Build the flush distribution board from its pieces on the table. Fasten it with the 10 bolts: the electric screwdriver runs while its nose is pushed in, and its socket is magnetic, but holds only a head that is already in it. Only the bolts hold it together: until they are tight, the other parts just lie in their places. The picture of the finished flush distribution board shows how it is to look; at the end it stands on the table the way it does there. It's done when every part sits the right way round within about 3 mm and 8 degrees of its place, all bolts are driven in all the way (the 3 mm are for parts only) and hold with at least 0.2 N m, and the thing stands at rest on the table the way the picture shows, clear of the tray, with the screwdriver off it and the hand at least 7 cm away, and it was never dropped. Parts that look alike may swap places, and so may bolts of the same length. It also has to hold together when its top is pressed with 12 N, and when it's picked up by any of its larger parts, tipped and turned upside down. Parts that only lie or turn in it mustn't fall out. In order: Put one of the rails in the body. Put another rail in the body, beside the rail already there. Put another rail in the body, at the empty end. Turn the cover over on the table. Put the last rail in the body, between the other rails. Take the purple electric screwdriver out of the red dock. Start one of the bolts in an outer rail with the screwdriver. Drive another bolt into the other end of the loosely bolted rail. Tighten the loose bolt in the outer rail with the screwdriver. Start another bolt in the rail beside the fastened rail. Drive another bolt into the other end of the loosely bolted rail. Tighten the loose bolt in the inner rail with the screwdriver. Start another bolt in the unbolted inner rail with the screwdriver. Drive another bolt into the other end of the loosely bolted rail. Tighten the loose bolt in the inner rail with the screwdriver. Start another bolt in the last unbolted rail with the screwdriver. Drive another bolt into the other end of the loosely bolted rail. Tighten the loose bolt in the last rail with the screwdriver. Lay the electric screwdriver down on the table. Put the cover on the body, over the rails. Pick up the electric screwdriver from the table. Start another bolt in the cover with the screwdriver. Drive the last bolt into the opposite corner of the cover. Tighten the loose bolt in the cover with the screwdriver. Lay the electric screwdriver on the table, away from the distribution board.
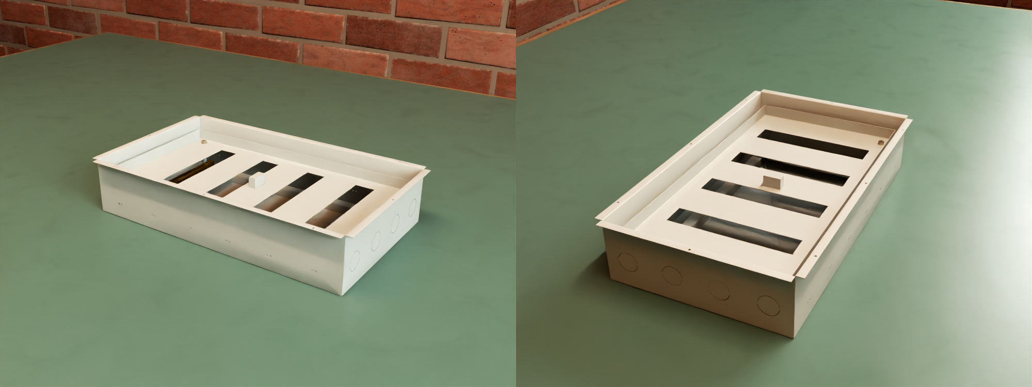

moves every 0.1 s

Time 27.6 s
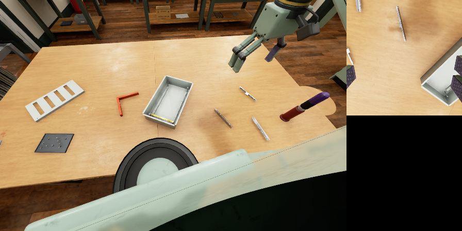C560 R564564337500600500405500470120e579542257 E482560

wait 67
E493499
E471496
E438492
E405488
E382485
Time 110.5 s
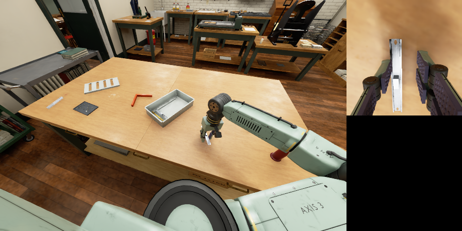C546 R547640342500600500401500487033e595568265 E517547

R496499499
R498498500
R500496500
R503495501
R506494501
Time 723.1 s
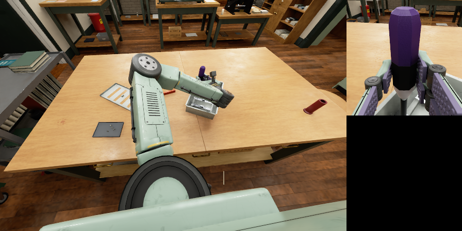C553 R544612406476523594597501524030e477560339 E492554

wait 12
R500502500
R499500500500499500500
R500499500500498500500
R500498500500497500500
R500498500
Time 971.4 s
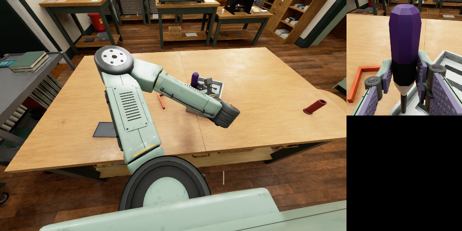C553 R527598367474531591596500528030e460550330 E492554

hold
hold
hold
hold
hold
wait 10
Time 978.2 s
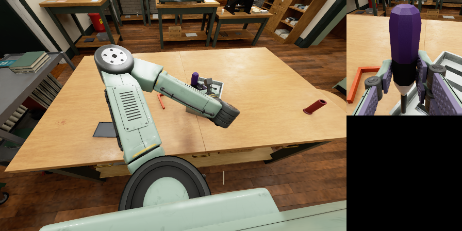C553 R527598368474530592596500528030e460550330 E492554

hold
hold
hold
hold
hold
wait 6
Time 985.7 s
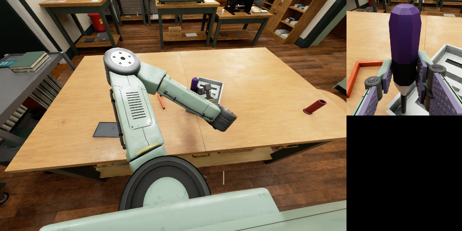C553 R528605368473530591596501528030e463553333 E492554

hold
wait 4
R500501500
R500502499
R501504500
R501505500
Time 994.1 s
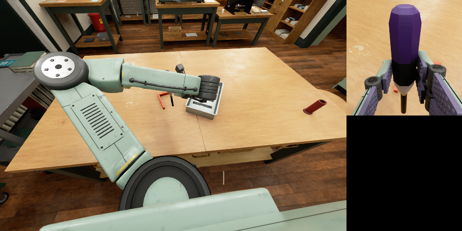C553 R494596367450556566579500561030e437547311 E492554

R430509491489480490500e464494450
R431510487490480490500
R430511485491480489500
R429511485492480488500e470517450
R427511484492480488500e476513449
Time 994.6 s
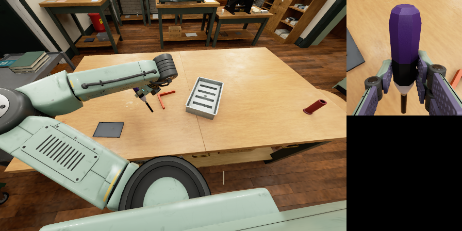C553 R456602361445576534552500585030e418551285 E492554

R428511481493480487500e484501447
R428513478495480487500e487502448
R430513476496481487500
R429516473496480486500e489519459
R430517471498480485500
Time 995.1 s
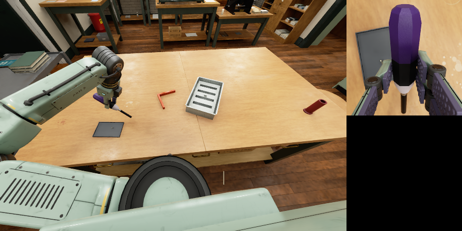C553 R419609349460591508519500598030e411557260 E492554

R432517468499480486500e495520464
R435517466500481486500
R435518466501481486500e498518474
R446520470501483488500
R461521477501487492500
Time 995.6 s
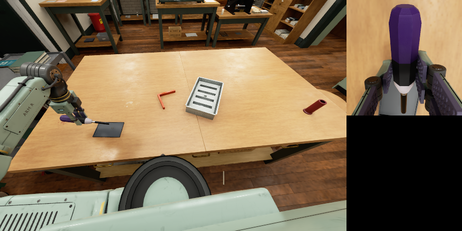C553 R385620332485599498484500599030e409568245 E492554

R480521488501493496500
R493519496
R501512501
hold
hold
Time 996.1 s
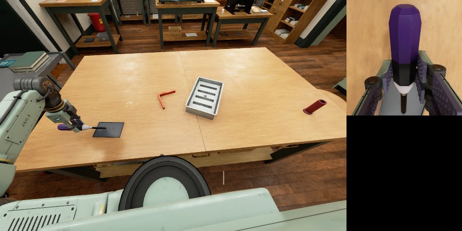C553 R380628329489599498477500597030e409573243 E492554

hold
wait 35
R501499500
R503500501
R505502501
R505502502
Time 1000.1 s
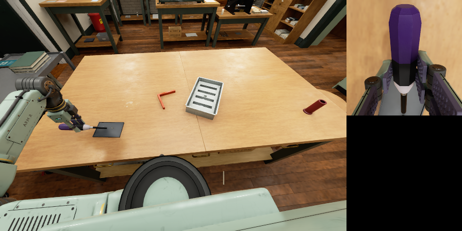C553 R381628329489599498478500597030e409574243 E492554

R505501501
R506501501e500497500
R506501501
R505501501
R503501501
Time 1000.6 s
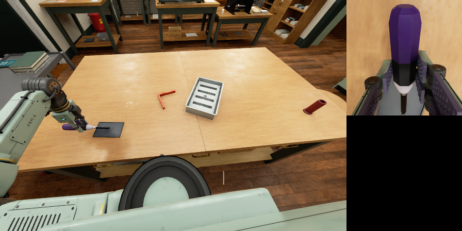C553 R384629330489599498478500597030e409573243 E492554

R502502500
R501502500
R500502500
R500498500
R500497500
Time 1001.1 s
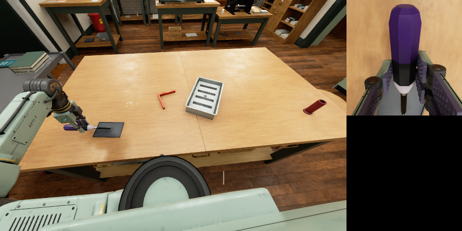C553 R384630330490599498478500597030e409574243 E492554

hold
hold
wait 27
R501498500
R502498501
R504499501
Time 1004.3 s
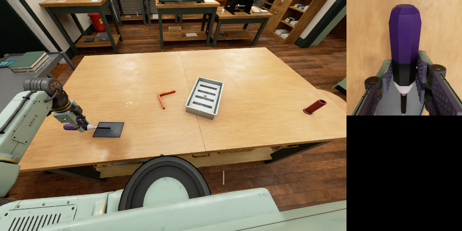C553 R385630330489599498478500597030e409574243 E492554

R506499502
R508499502
R511499501500498500500
R514499499500496500500
R516499497500495500500
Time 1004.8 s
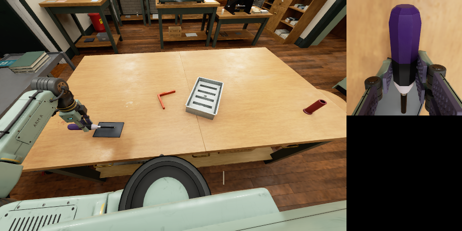C553 R390630330489599498474499597030e409574243 E492554

R518500497500495499500
R516500498500495499500
R513499498500496500500
R507499499500497500500
hold
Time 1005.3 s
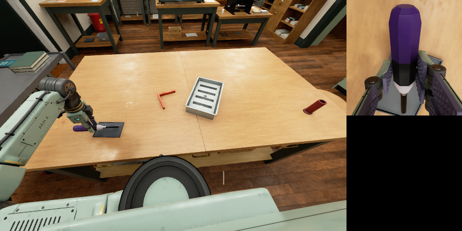C553 R396630329489599497467499594030e409575241 E492554

R500499500
hold
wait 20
R501499500
R503500500e500496501
R505500500
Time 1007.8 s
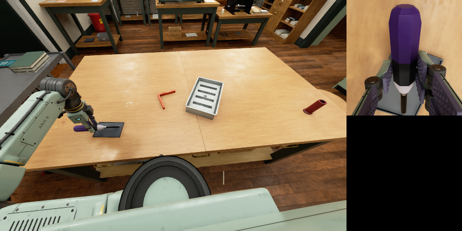C553 R397630329489599497467500594030e409574241 E492554

R505500500
R504499500500499500500
hold
R503499496499495500500
R505499489500489500500
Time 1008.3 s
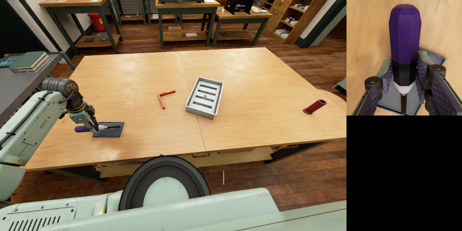C553 R399630328489599496462500592030e409574241 E492554

R507499485500485500500
R507499486500485500500
R508499488499485500500
R508499489500486500500
R509499490500486500500e502497492
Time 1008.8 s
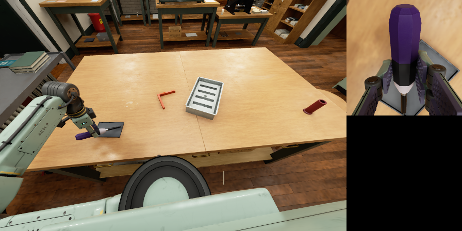C553 R403630321490599494438499579030e410575236 E492554

R510498489500485499500
R512498490499485499500
R512498491499485500500
R513500491500485500500
R513500492500485500500
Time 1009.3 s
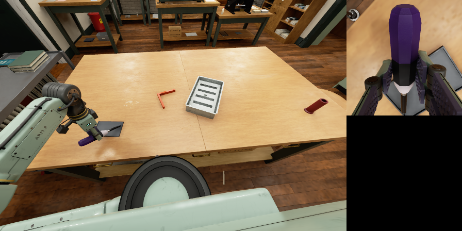C553 R409628316493599491419500559030e411573232 E492554

R514499493500485500500
R514499495500485500500
R513499497500487500500
R509499501500491499500e499497502
R505499505500495499500
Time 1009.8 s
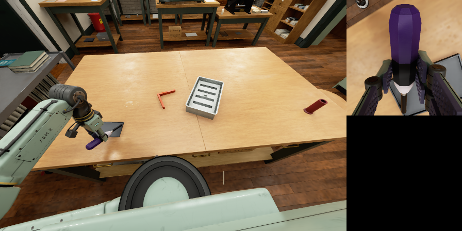C553 R415629315495599490408500540030e411574231 E492554

R502500507
R501501506
R500499503
R500499501
hold
hold
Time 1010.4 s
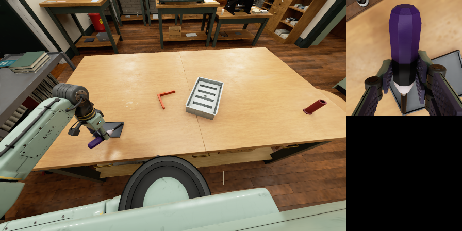C553 R416630317496599490408500539030e410574234 E492554

hold
R500500502500501500500
R500500503500502500500
R500501503
R501501503
R502500504
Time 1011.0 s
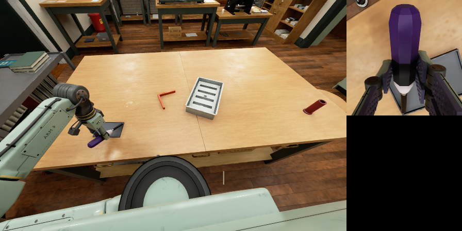C553 R415630318495599490408500540030e410574234 E492554

R502500504
hold
R502500503
hold
R502500504
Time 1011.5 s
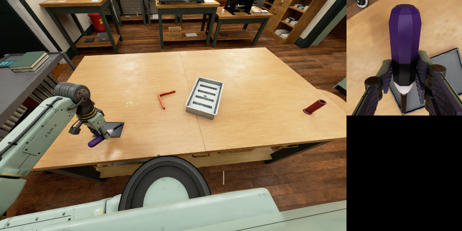C553 R415630318495599489408500540030e410574235 E492554

R503500504
R503500503501500499500
R503500503
R503501503501500499500
R504501503501499499500
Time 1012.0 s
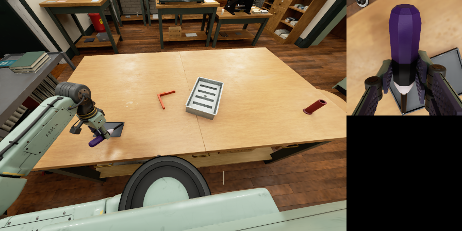C553 R416630318495599489408500539030e410574236 E492554

hold
hold
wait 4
R502500502
R501499500
R500497497501502499500
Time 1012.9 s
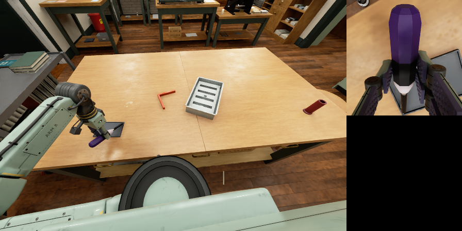C553 R416630318495599489407500538030e410574235 E492554

R497495493e502495490
R494493488e504486485
R491493485e506479484
R491494487
R495496493
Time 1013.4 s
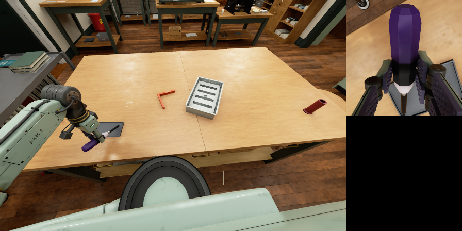C553 R413627312496599490408500539030e412568228 E492554

hold
hold
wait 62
R498500502500502500500
R493501505500507500500
R489501508500511500500
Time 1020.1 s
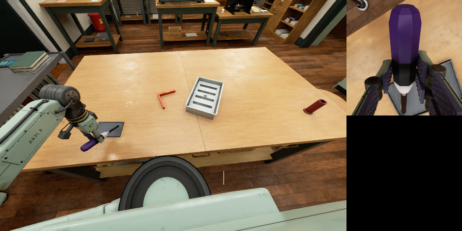C553 R411627313495599490410500543030e412568229 E492554

R489501510500512501500
R493500508500509501500
hold
R499499501
Re500497499
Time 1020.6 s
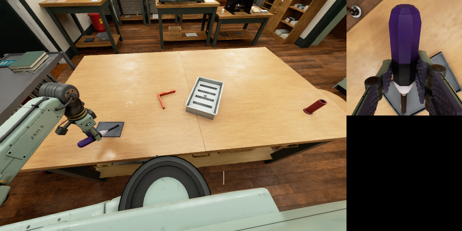C553 R408628316493599490416500554030e411569231 E492554

R500499500
hold
hold
R501500501
R503500502
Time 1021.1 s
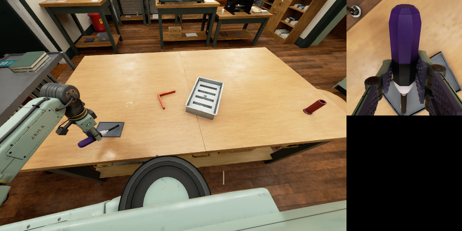C553 R408628316493599490416500554030e411569232 E492554

R503501503
R503501504
R503502505
R502501504
R501501502
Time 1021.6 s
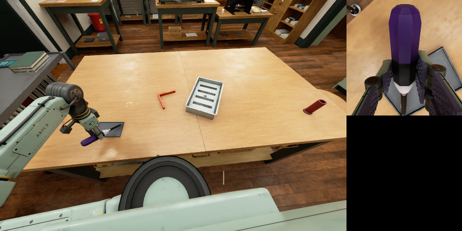C553 R409629318493599490416500554030e411569234 E492554

R501501501
R501501500
R501501500
R500501500
R500499500
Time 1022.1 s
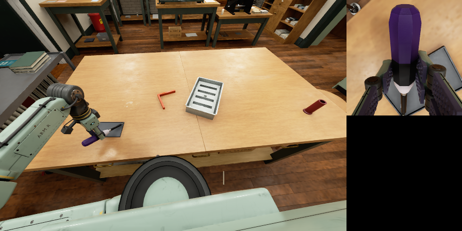C553 R410630318494599491416500554030e411570234 E492554

R500497500
hold
hold
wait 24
R501498500
R502499501
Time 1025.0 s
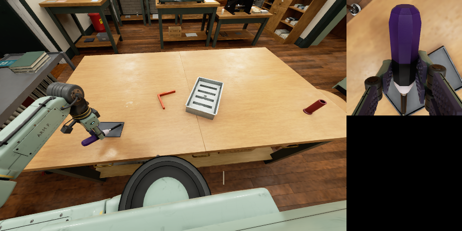C553 R410630318493599490416500554030e411570234 E492554

R502499503
R502500504
hold
R501499501
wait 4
R501500500
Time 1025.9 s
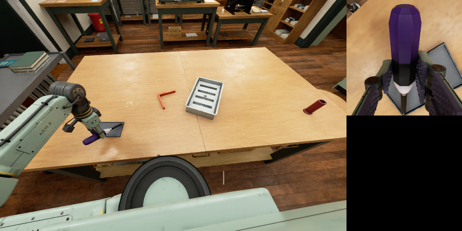C553 R411630319493599490416500554030e410570235 E492554

R502500501
R502500502
R502500502
R502500502
R502501502
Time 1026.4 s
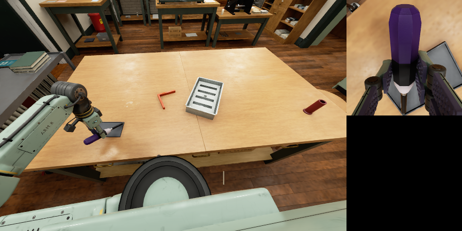C553 R411630320493599490416499554030e410570236 E492554

R502501503
hold
hold
R502501502
hold
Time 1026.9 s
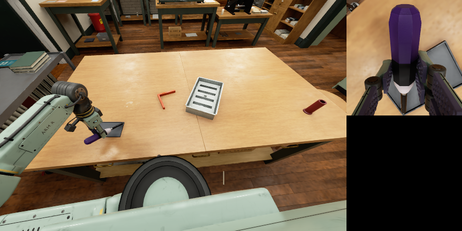C553 R411630320493599490416499554030e410570236 E492554

R502501503
hold
R503501503
hold
hold
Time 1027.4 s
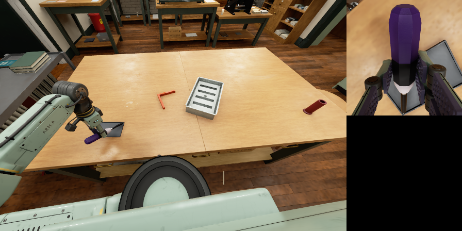C553 R412630321493599490415499553030e410570237 E492554

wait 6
R501499500
R499497498
R496494493
R493492489
R491492485
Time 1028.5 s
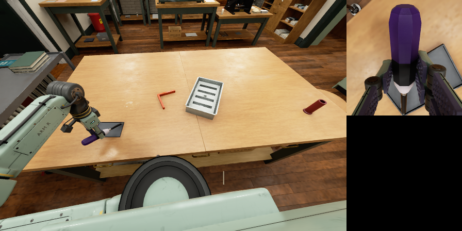C553 R410628318493599490416500554030e411570233 E492554

R492494487
R495496492
hold
hold
hold
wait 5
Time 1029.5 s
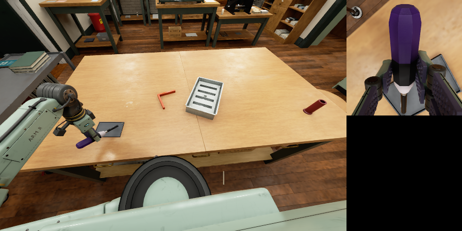C553 R408627314493599490416500554030e412569230 E492554

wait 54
R499499501
R498500502500502500500
R497500504500504500500
R496500504500504500500
R496500504500504500500
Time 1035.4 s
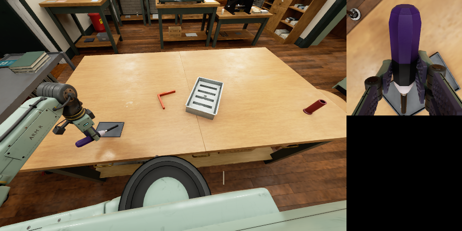C553 R406627316493599491418500558030e411570231 E492554

R496501504500505500500
R497500505500505500500e499498504
R497500505500504500500
R498500504500503500500
R501501504
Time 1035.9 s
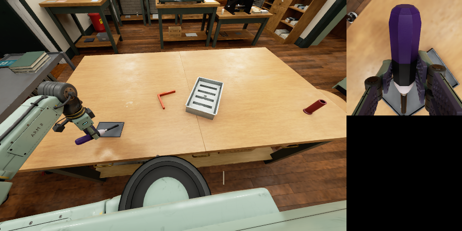C553 R405628318493599491423500564030e411570233 E492554

R503501505
R504501505
R503501504
R503501503
R502501502
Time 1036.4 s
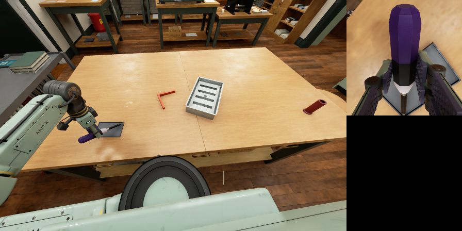C553 R407629320493599491423500564030e410570235 E492554

R502502501
R501502500
R500501500
R499501499
R499502499
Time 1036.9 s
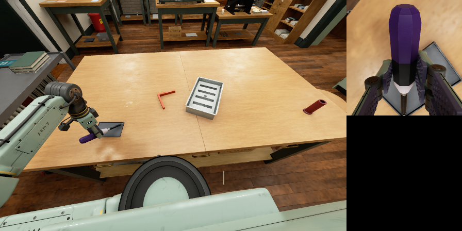C553 R407630320493599492423500564030e410571236 E492554

R500498500
hold
R501497501
hold
hold
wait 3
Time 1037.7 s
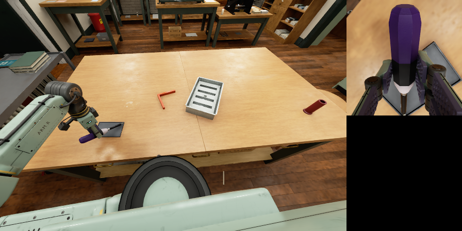C553 R407630321493599491423500564030e410571236 E492554

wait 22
R501498501
R502499502
R502499503
R502499503
hold
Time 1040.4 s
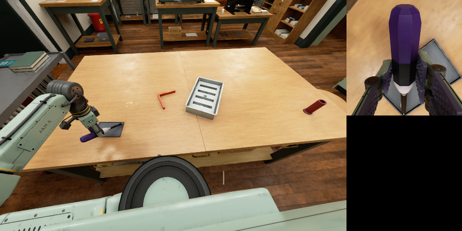C553 R408630322493599491423500564030e410571237 E492554

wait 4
R501500501
R502500502
R503500502
R503500502
R502500502
